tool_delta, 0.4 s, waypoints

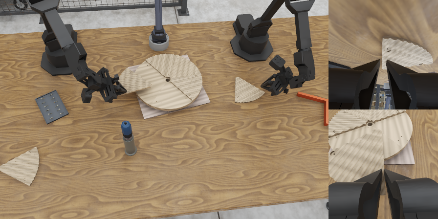R -146 890 665, 60 77 22, 34 0 -94, 3. L 458 938 747, -48 77 41, -65 0 -76, 10. Camera 1744, 2 84 55, 100 -2 0

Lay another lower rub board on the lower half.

R536463544494500508497 L500500500
